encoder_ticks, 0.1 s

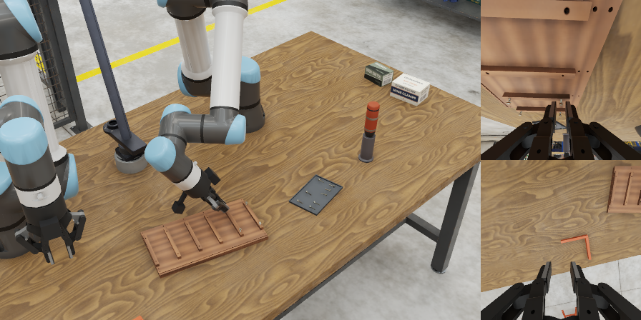R joints -19 -13 108 96 90 -3, 481 -421 301, 1 0 -100, 27 96 0, 30. L joints 46 23 110 115 118 126, 383 57 57, 15 52 -84, -97 25 -2, 14. Camera 1312 -627 1140, -60 49 -63, 65 76 -2
1835,1903,3280,3143,3072,2014,30,2568,2308,3297,3358,3387,3483,14

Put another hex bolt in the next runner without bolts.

1835,1903,3280,3143,3072,2015,30,2549,2263,3297,3336,3365,3430,14
